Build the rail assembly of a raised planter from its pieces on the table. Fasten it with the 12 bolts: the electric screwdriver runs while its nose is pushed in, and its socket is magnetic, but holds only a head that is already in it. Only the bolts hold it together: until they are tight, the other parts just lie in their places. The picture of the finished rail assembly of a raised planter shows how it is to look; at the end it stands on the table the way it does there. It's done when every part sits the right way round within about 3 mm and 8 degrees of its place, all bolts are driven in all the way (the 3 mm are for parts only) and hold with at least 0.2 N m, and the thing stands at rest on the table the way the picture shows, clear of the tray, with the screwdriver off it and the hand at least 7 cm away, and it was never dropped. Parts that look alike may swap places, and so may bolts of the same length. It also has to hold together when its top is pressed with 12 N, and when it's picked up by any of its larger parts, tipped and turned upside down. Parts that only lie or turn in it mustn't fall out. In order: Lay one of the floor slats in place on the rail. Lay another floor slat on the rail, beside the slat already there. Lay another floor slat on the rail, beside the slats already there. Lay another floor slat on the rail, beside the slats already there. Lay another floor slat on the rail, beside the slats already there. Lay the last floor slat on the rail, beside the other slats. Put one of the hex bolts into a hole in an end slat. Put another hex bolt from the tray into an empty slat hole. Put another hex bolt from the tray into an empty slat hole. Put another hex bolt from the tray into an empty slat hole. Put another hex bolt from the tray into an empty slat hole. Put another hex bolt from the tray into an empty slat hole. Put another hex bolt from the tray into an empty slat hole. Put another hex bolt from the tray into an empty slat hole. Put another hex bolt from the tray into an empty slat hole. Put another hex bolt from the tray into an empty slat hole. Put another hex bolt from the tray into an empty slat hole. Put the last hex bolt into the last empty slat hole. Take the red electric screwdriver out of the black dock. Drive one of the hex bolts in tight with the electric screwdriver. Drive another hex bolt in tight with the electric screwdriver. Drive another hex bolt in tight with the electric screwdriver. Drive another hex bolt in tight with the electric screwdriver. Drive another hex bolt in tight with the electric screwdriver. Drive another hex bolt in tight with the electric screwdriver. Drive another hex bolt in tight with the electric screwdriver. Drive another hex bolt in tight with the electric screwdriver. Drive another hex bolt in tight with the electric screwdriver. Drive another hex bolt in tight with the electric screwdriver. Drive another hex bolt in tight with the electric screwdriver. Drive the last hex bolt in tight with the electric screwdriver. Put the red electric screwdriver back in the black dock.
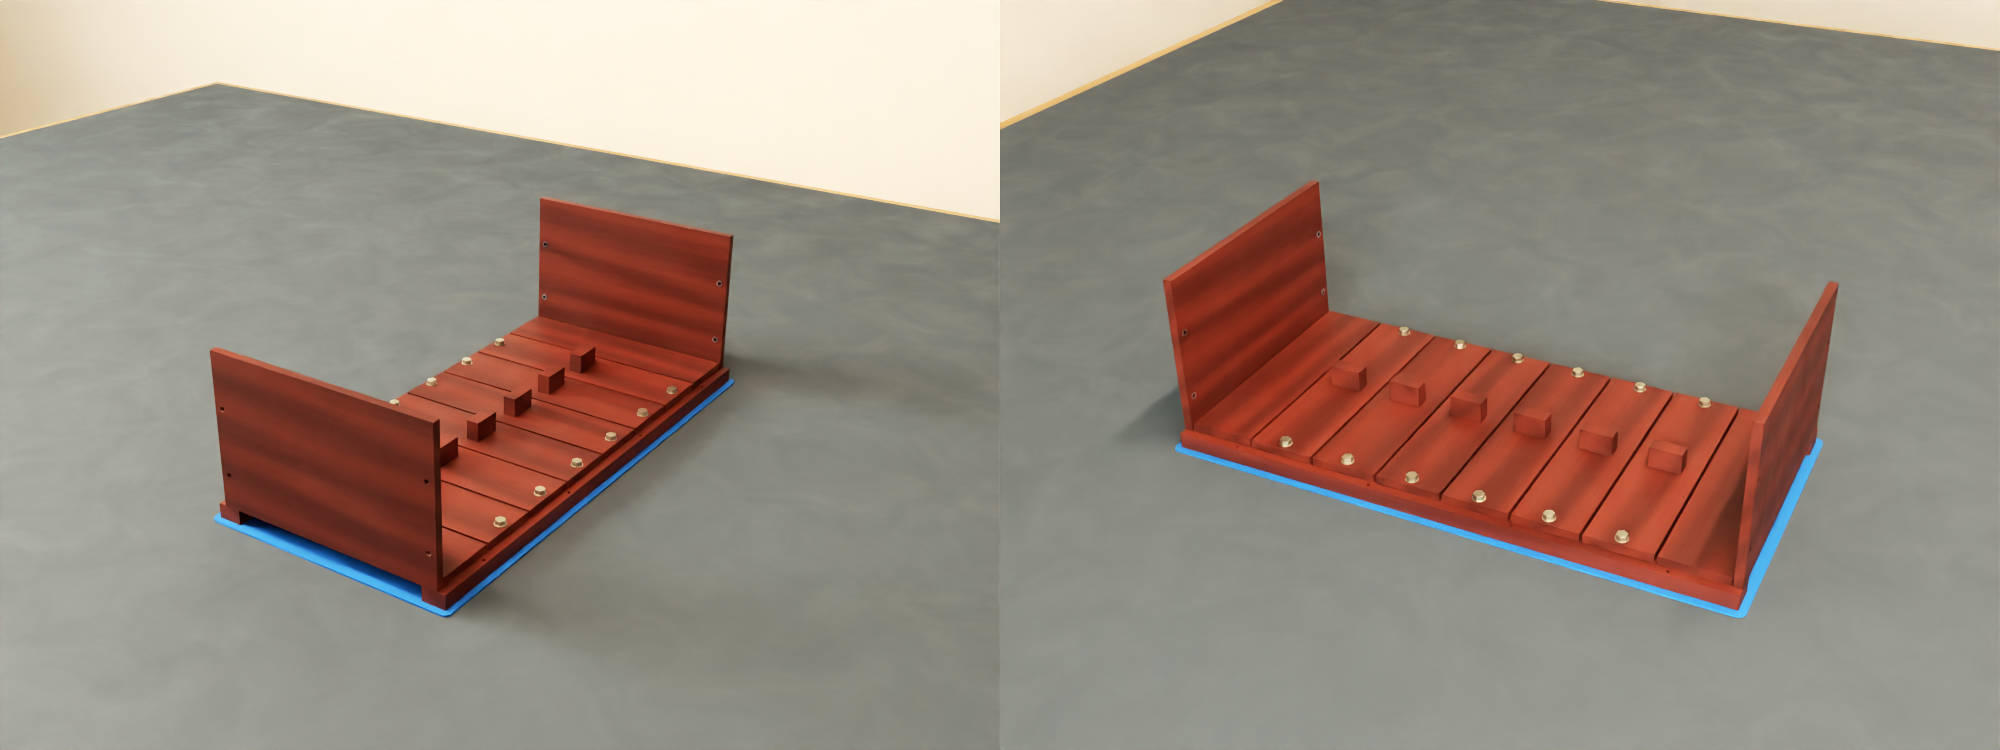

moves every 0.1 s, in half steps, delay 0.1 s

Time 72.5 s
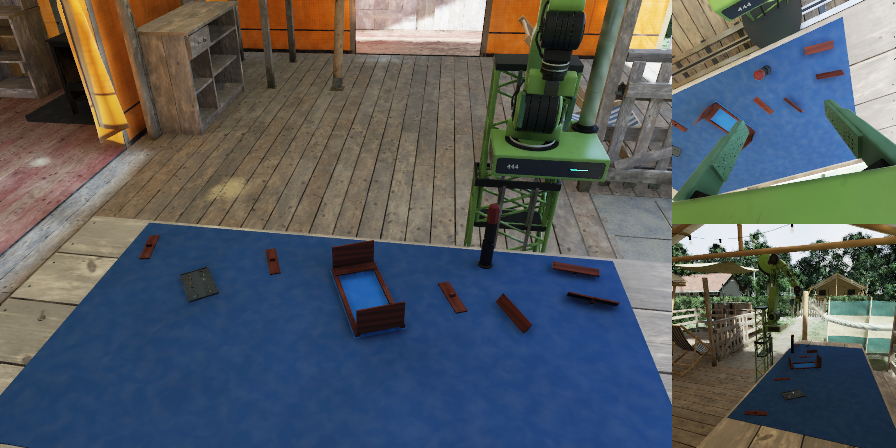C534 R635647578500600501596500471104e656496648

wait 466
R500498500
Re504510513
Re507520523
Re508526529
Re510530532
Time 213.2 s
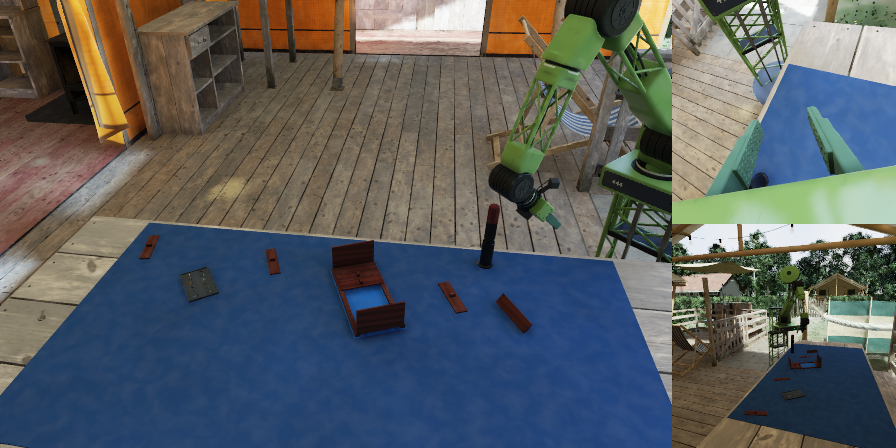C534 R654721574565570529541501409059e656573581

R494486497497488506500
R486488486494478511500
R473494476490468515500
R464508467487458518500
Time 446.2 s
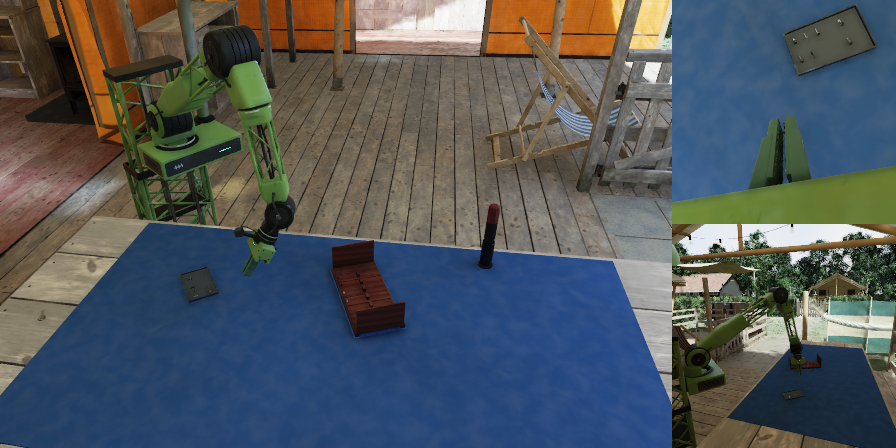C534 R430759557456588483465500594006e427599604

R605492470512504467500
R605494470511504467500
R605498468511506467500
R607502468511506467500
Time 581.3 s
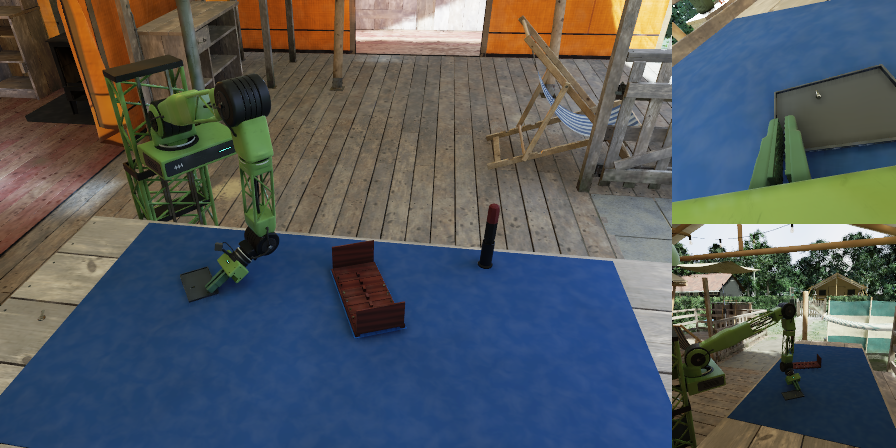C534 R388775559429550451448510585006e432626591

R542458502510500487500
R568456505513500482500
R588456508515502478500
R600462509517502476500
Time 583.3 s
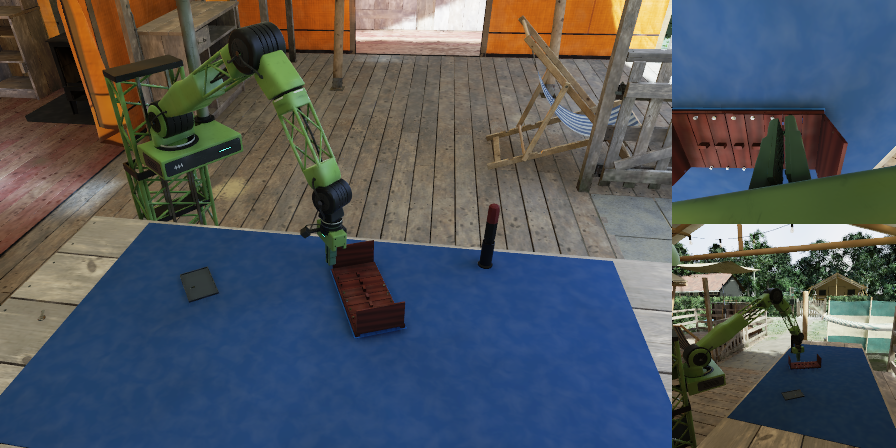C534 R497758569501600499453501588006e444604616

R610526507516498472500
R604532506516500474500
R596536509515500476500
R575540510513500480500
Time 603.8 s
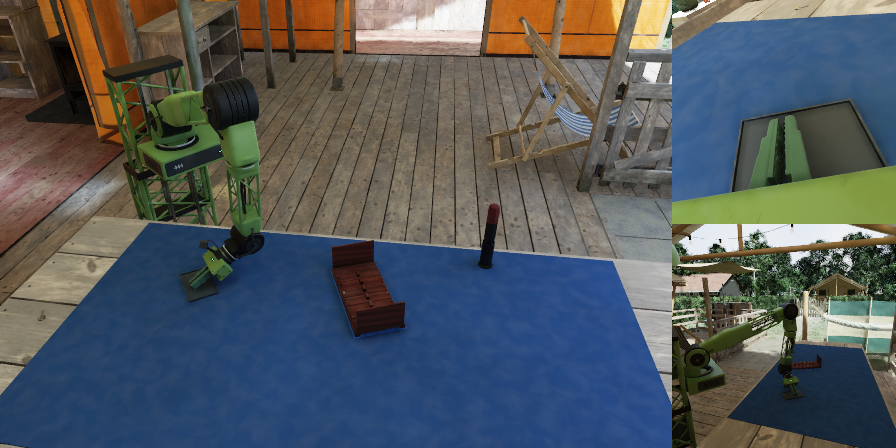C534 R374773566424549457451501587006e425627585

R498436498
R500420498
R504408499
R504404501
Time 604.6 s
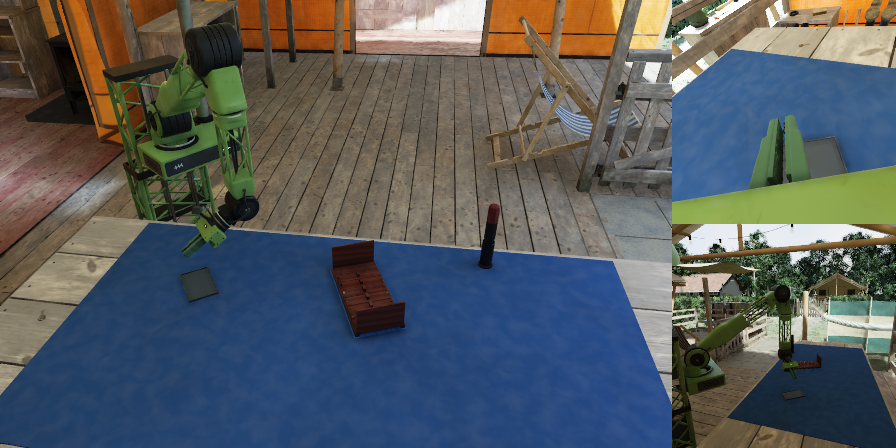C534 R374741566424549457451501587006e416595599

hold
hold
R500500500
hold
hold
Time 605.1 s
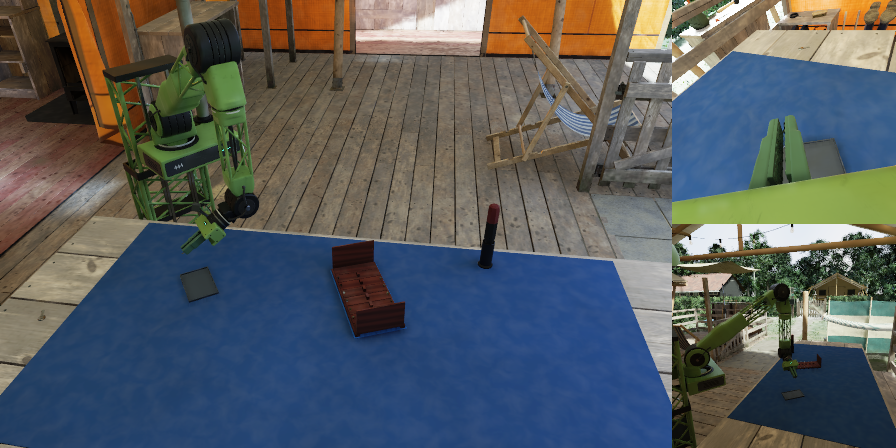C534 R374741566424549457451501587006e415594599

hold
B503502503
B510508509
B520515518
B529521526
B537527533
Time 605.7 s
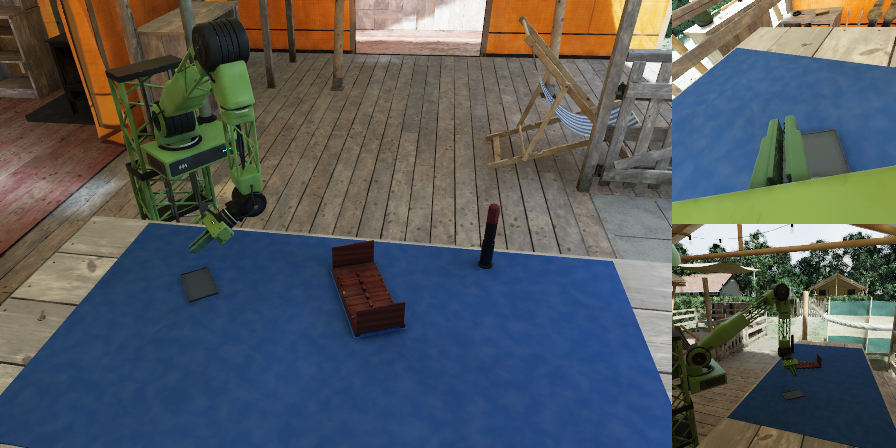C534 R391741567426549454447501585006e431594602

B544531538
B550533543
B555533545
B557531546
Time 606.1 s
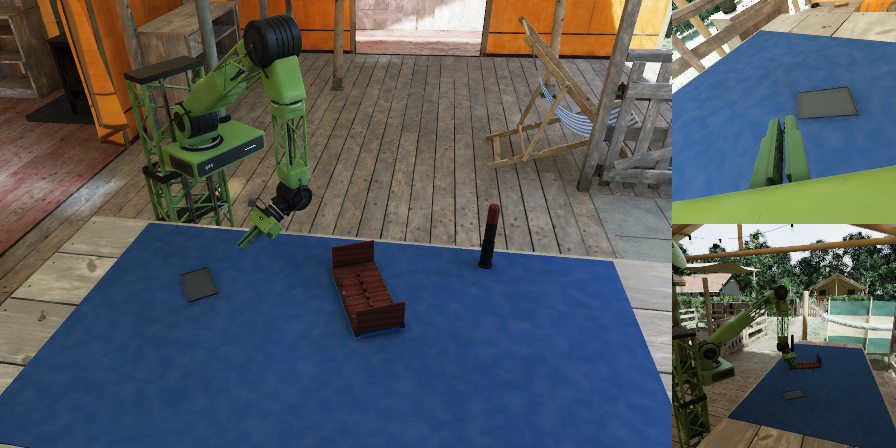C534 R429741571432549446438501579006e471594612

B557529546
B555526544
B551522540
B544518535
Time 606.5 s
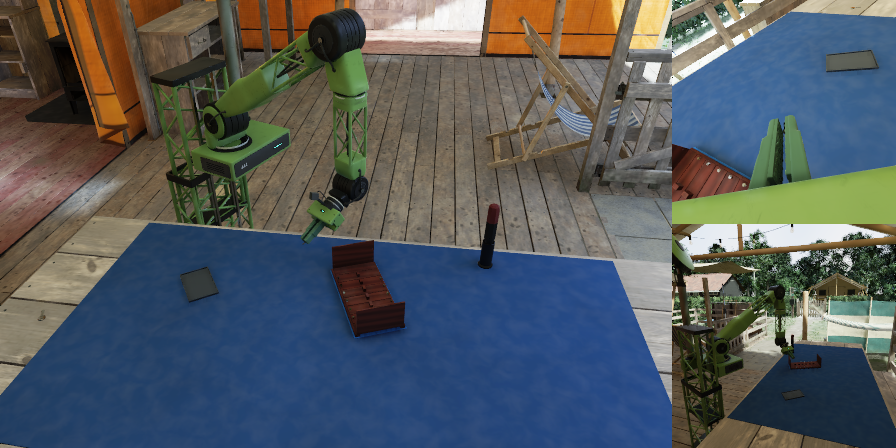C534 R482741579441549436427501569006e511594624

B536513529
B527508521
B517505513
hold
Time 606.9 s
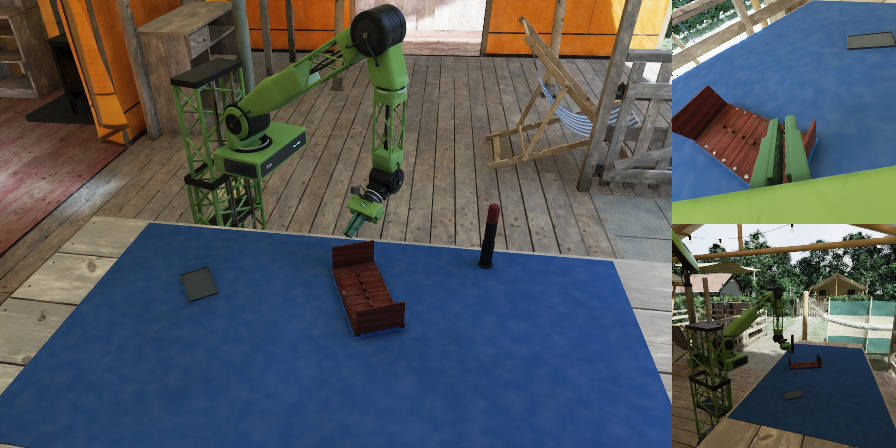C534 R504741584445549432423501563006e531594630

hold
hold
hold
hold
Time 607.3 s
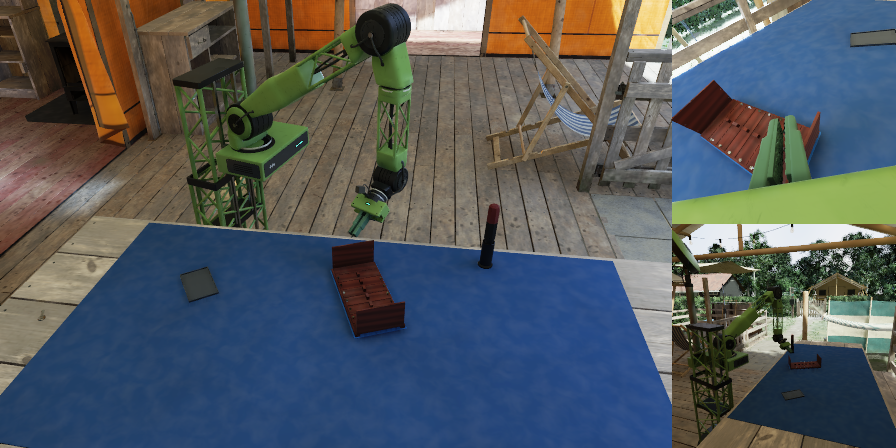C534 R504741584445549432423501563006e530594630

hold
hold
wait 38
R500498500499504496500
R502496500495508491500
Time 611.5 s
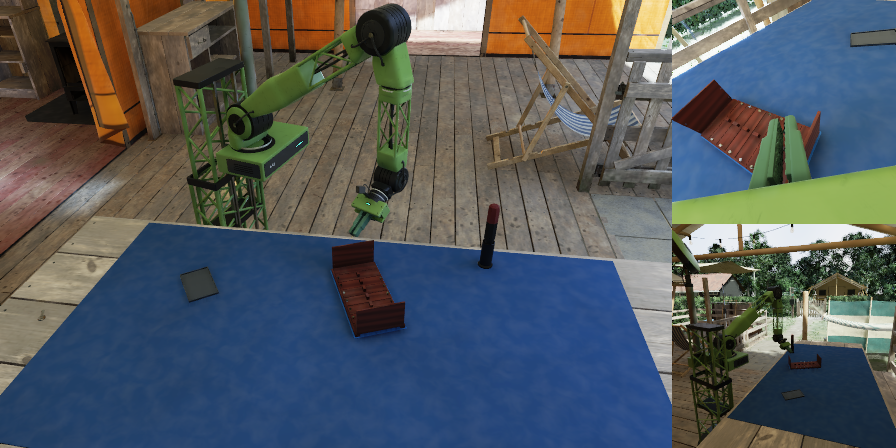C534 R504741584445550433423502564006e530594630

R504494501490514485500
R506492501487522476500
R506494501484530468500
R506498501481534463500
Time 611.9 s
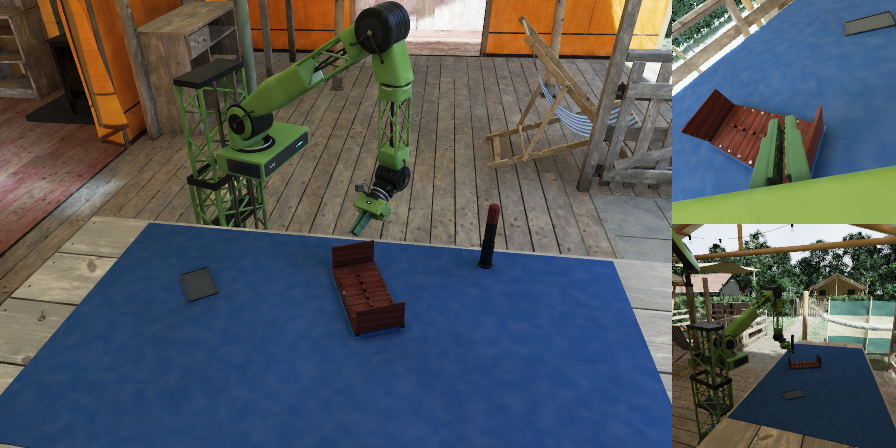C534 R505740584444552436433517573006e528591631

R508504499479536463500
R510504497479538461500
R510506497479540461500
R512508500479542463500
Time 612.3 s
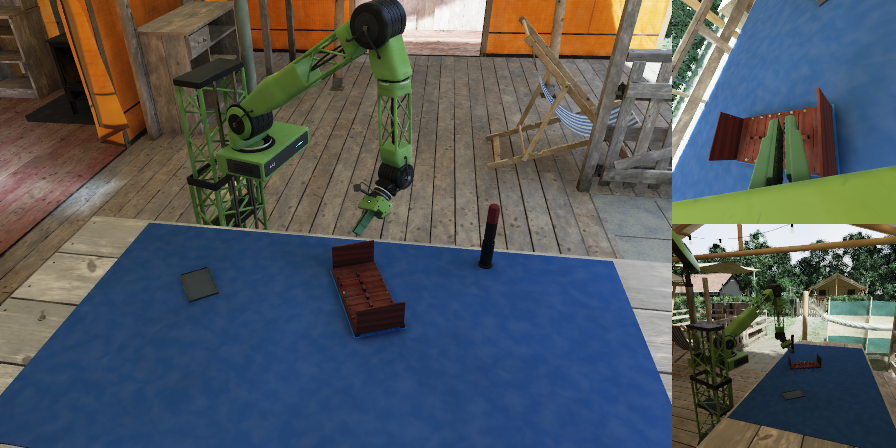C534 R508741583443560444470548582006e526589630

R512512500479542465500
R512510498479542465500
R510510497479542465500
R512512498480542467500
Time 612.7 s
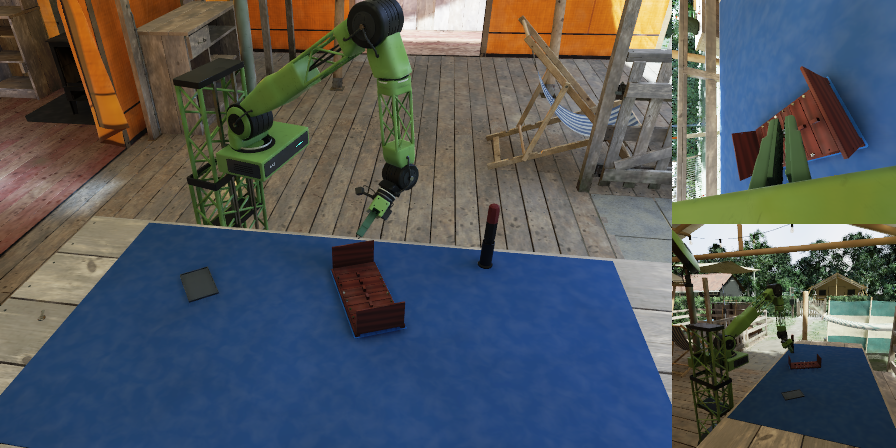C534 R510743583443566451506563577006e524588628

R512514500480544469500
R512514500480544469500
R510512497480544469500
R510512497480546469500
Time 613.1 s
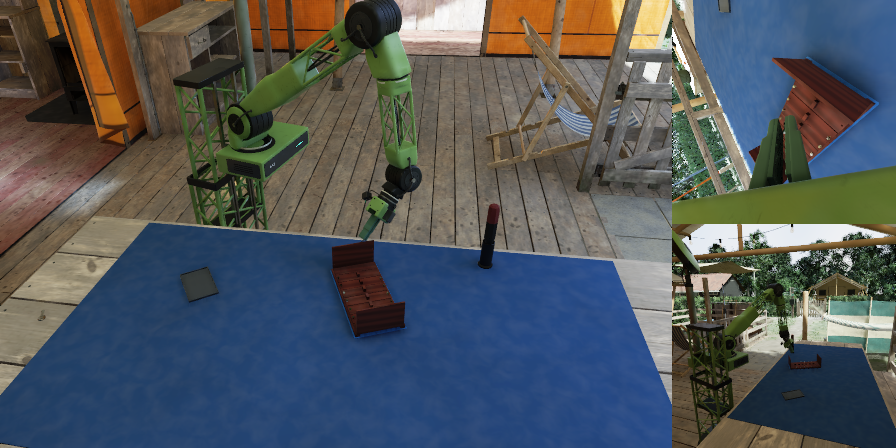C534 R513745583444572459545568558006e522588626

R512514498480548469500
R514514498480548471500
R512514498481548473500
R514516498481548473500
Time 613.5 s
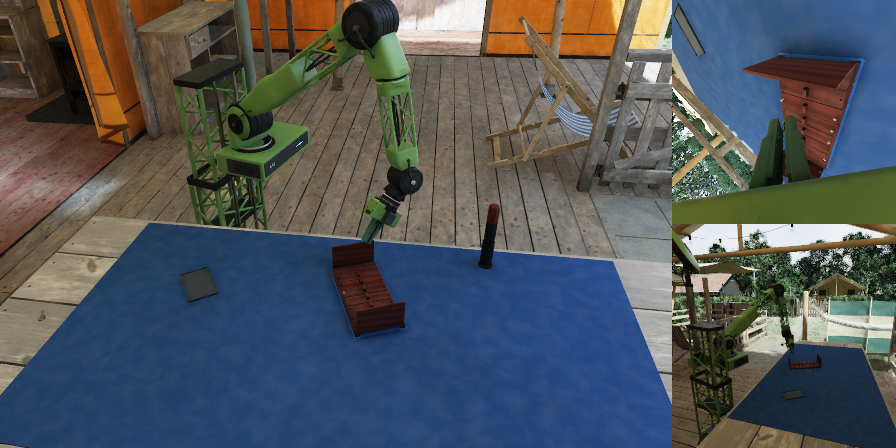C534 R516749582448579468578559521006e521588623

R514518498481548473500
R514518498481548475500
R512518498483550476500
R512518498483552476500
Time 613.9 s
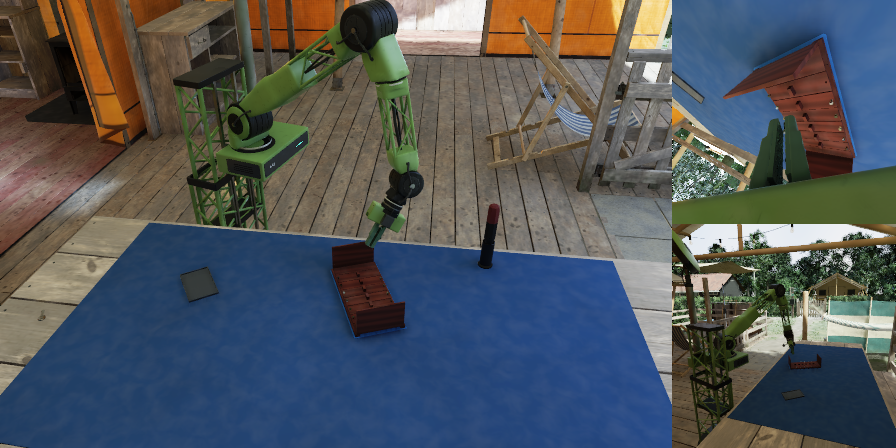C534 R519752581452584474588546487006e519590621

R510518497483552477500
R512520500485552480500
R512524500485552480500
R512526498485552480500
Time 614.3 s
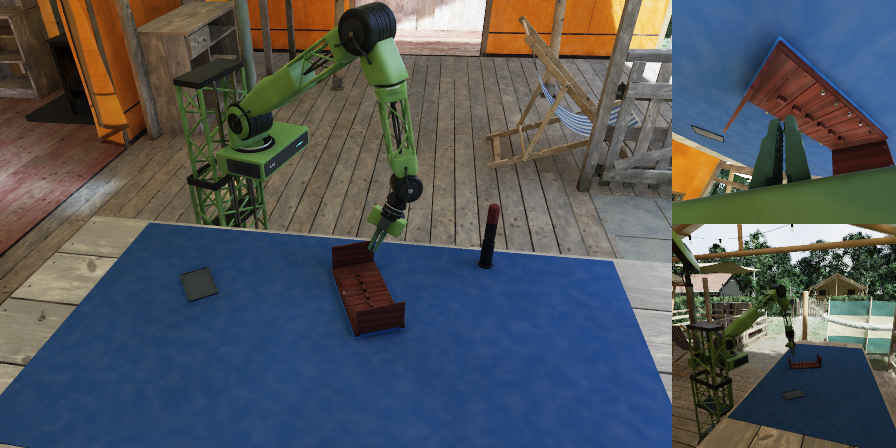C534 R521756580458589481581527448006e519592617

R512526500486552482500
R512528500486554482500
R514532500486552484500
R512534500488548486500
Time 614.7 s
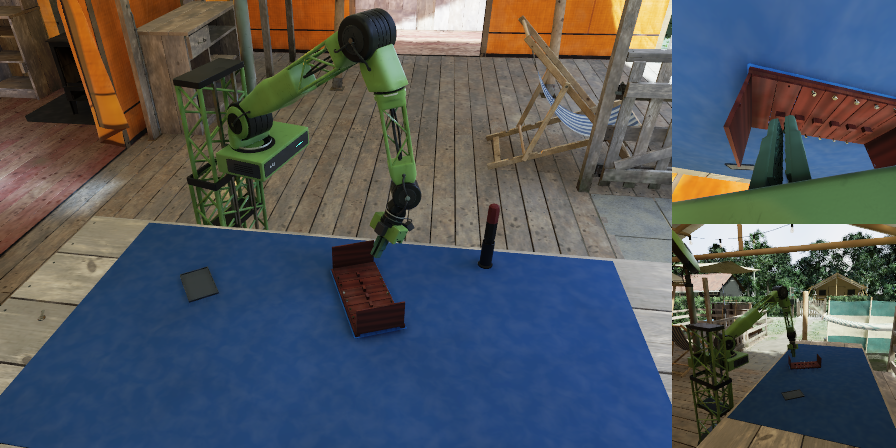C534 R524763580464592487552508415006e519596614

R510534499491542489500
R506532501493536491500
R502526500495526493500
R500520498497516495500
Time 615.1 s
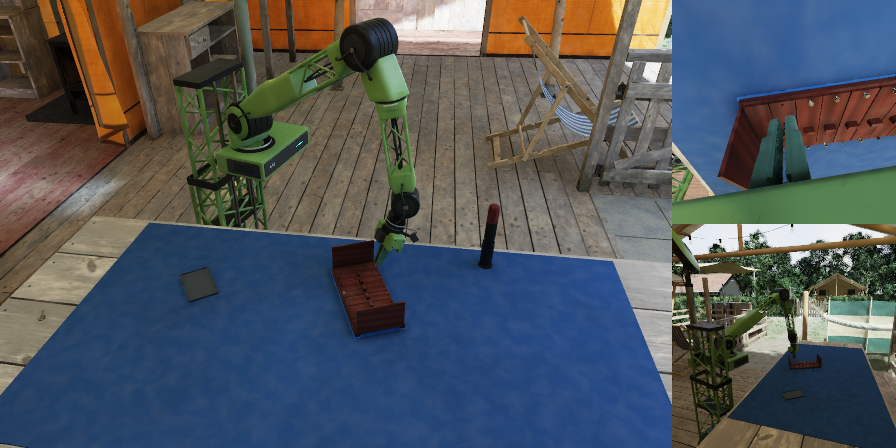C534 R525769580467594491529501404006e520601610

R498512498498508498500
hold
hold
hold
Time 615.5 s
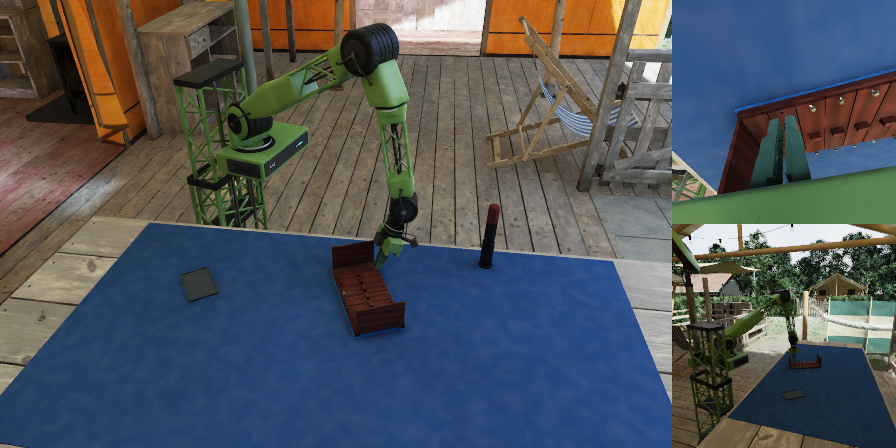C534 R525771580468594491524499403006e520602609

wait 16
R504508501
R508516503
R506518503
R502514502
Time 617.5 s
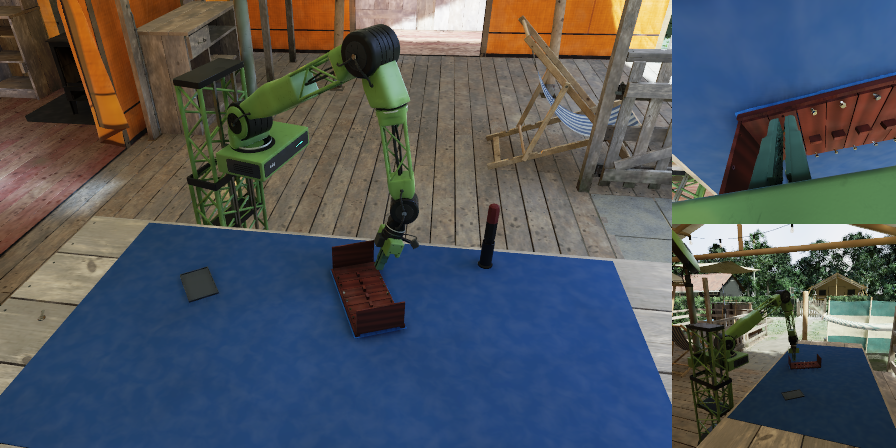C534 R526773580468594492524499403006e522604609

R500510500
R500508500
hold
hold
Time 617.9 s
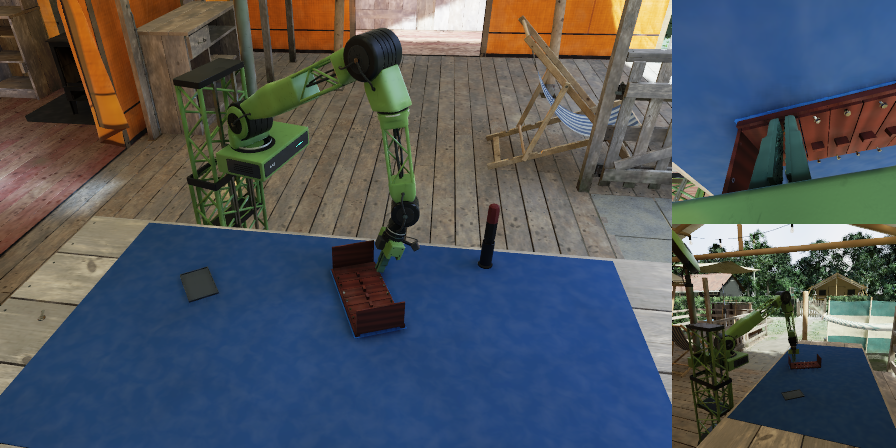C534 R526775580468594492524499403006e522606608

R500500500
hold
hold
hold
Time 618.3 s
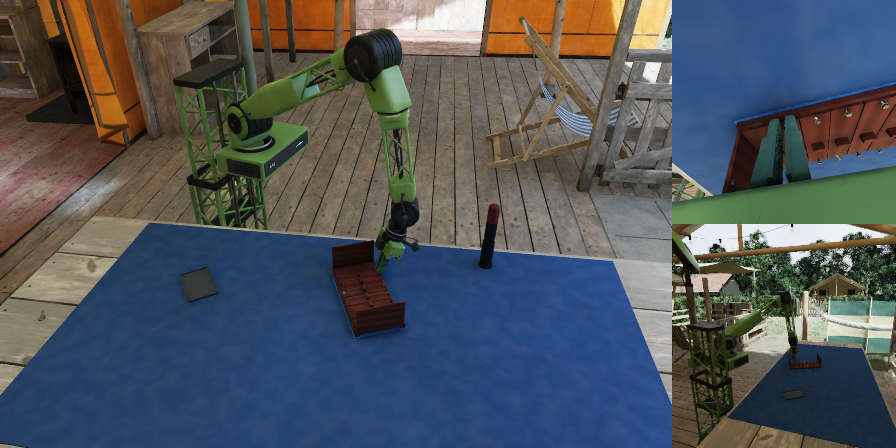C534 R526775580468594491524499403006e522606608

hold
hold
hold
hold
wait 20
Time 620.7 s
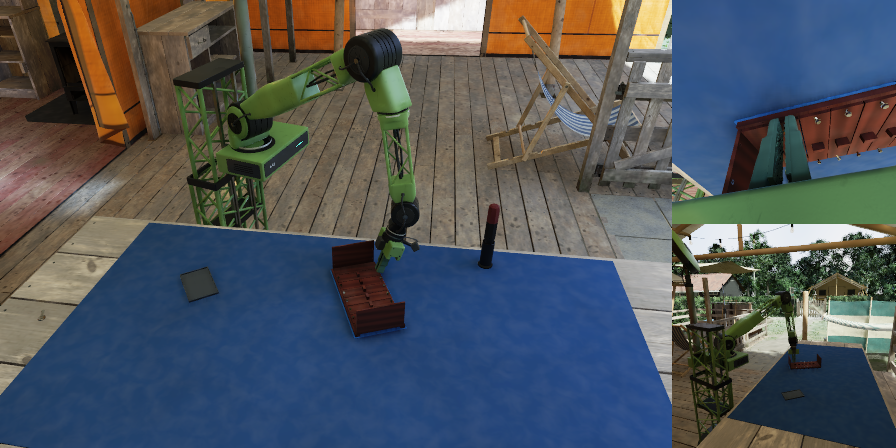C534 R526775580468594491524499403006e522606608

hold
hold
hold
hold
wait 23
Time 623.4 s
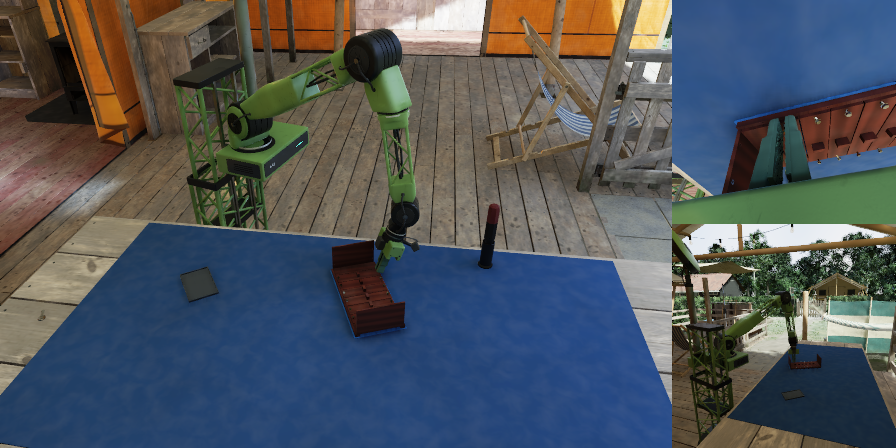C534 R526775580468594491524499403006e522606608

hold
hold
hold
hold
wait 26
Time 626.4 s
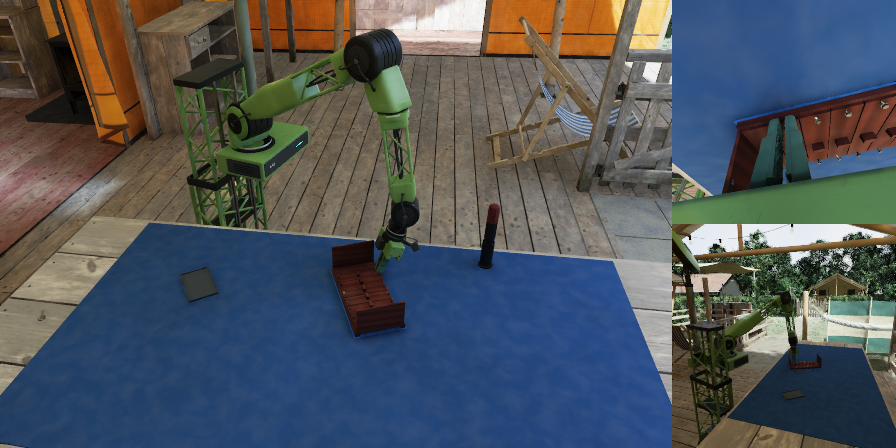C534 R526775580468594491524499403006e522606608

hold
hold
hold
hold
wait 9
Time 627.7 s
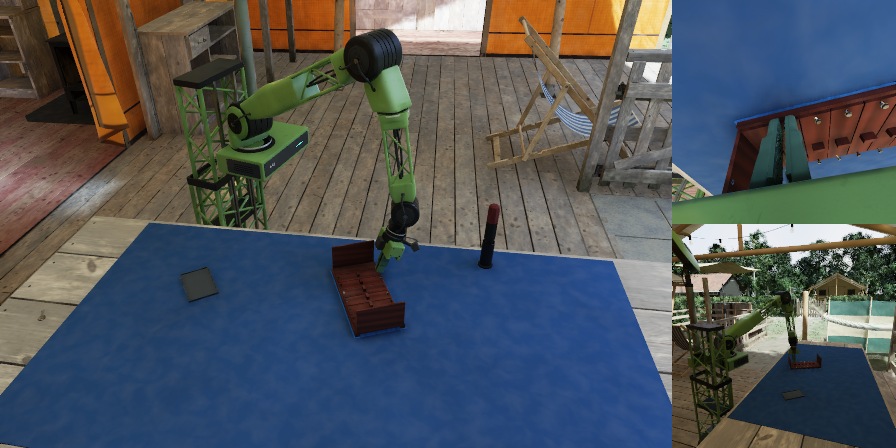C534 R526775580468594491524499403006e522606608

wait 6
R500500500500500500515
R500500500500500500505
hold
hold
R500496500
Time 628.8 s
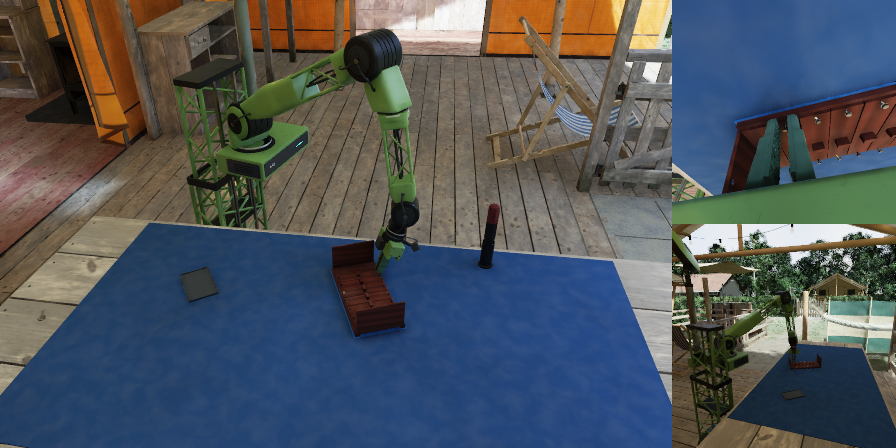C534 R526775580468594491524499403011e522606608

R502486500
R506470501500500498500
R514450502
R526432503501498496540
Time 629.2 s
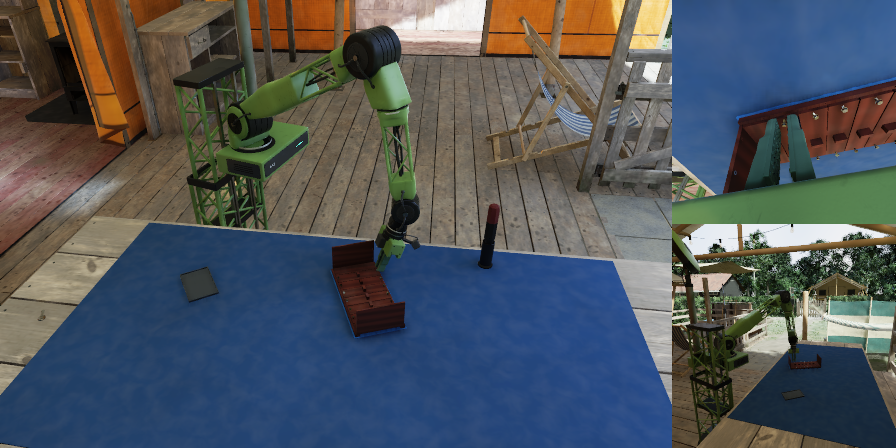C534 R527771580469595492524499403011e520600611

R541420508503496494540
R553414509503496494540
R561416508503496494533
R567422509503494494500
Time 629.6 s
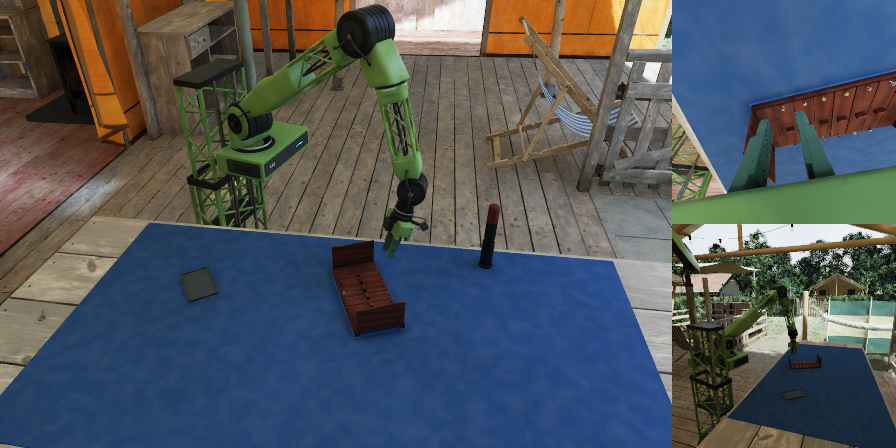C534 R537753582473596492526499404045e517587620

R569428511503494492500
R575432516501494492500
R579436515503494492500
R583440513503494490500
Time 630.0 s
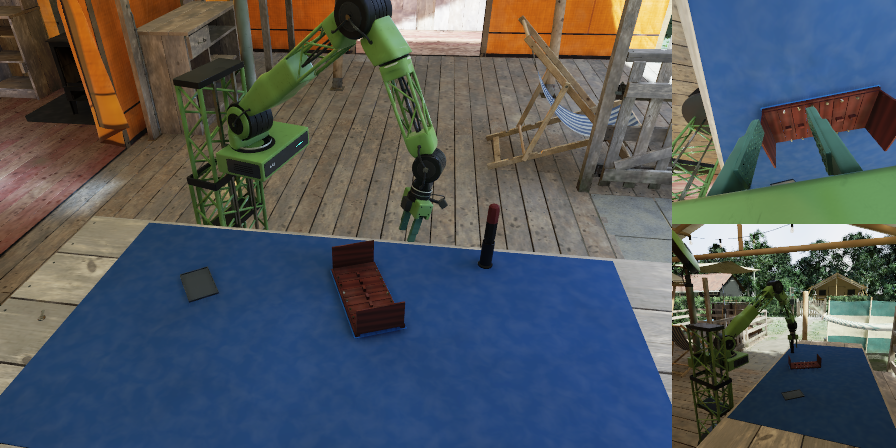C534 R555736585479598493531500405056e516580630

R585444514503494490500
R587446516503494490500
R593450515503494490500
R595452513503494490500
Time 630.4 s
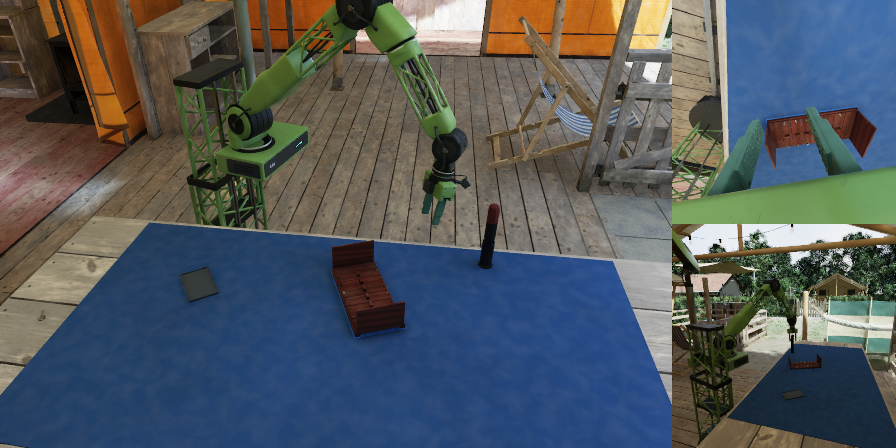C534 R571725588485599494535500406056e518577636

R597454513503494490500
R599456513503494490500
R603460512505494491500
R601466512505492491500
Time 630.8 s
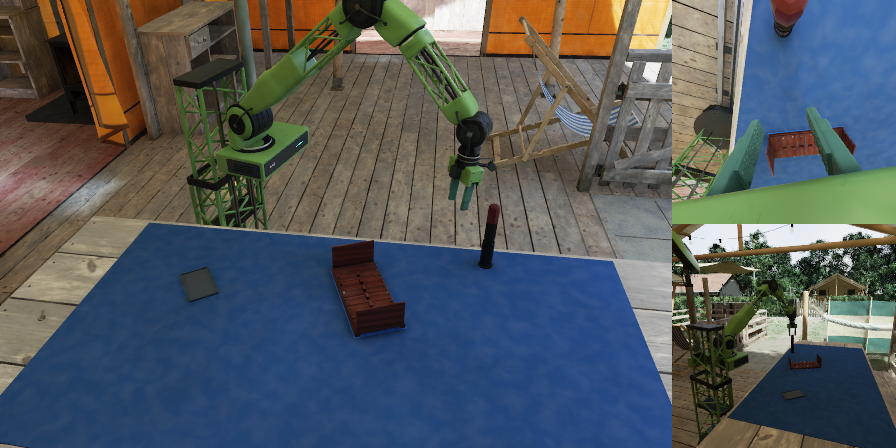C534 R596713591493600497540500408056e524579641

R594476509503492490500
R580484507503494490500
R564502505503496492500
R546516502503496494500
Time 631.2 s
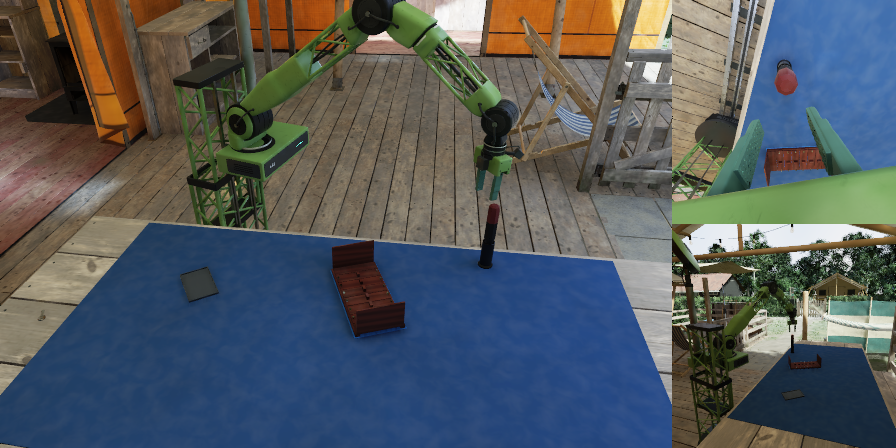C534 R613710593499600499544500410056e530585642

R526520502
R510516499
R502510498500500498500
R500502500
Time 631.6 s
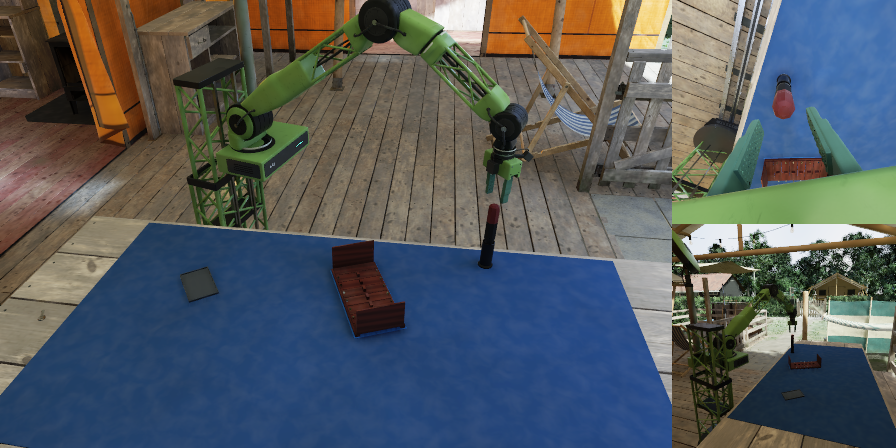C534 R617714593500600500545500411056e533589641

hold
hold
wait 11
R500502500
R498512500500498500500
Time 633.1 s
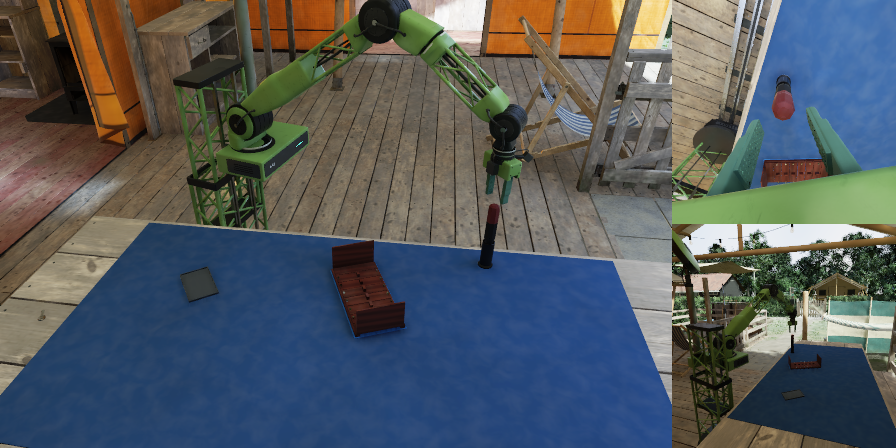C534 R617714593501600500545500411056e532589641

R498526502500496500500
R500532502500496500500
R500534502
R498544500500498500500
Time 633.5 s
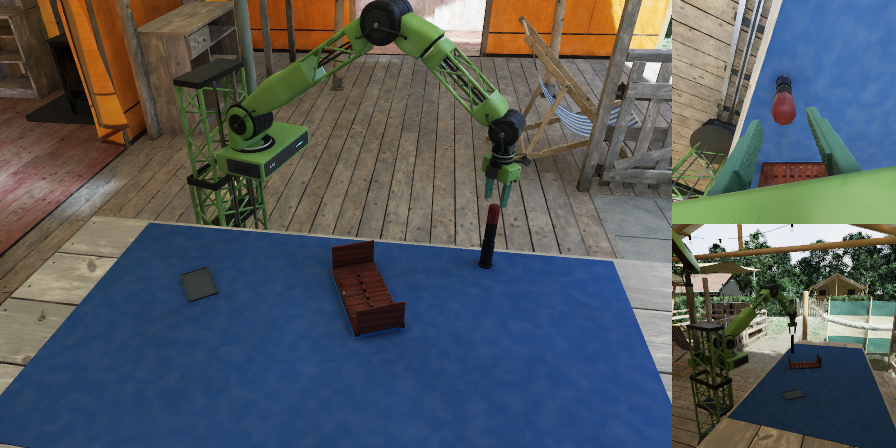C534 R617719593501600500547500412056e534591640

R500554500
R500560500
R500556500
R500550500
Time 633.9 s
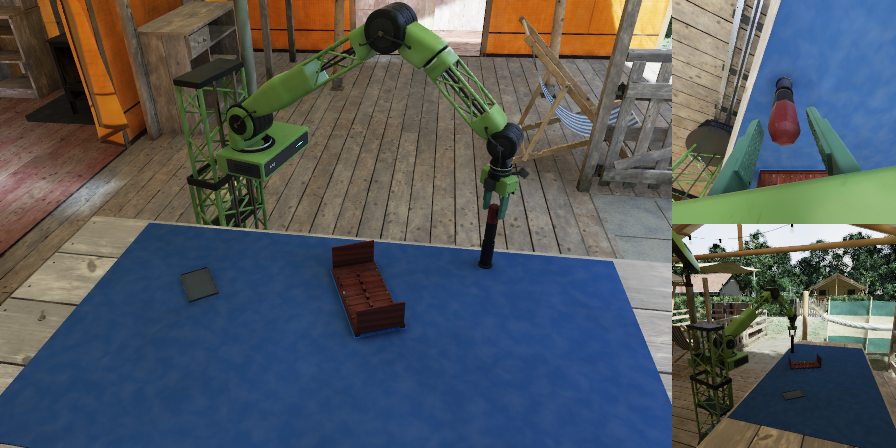C534 R617731593501600500548500412056e538598638

R500544500
R500532500
R500524500500500500460
R500512500500500500460
